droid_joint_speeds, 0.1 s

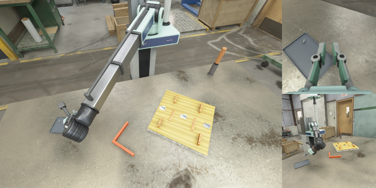R joints 36 81 219 219 -50 -109 -69, 590 -604 73, -77 -33 -55, -43 90 6, 15. Torso joints 605. Base. Camera 1029 -334 670, -61 16 -77, 26 96 -1

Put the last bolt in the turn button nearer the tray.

[0.13, -0.11, 0.071, 0.070, -0.37, 0.02, 0.01, 0.84, 0.000, 0.000, 0.000, 0.00]
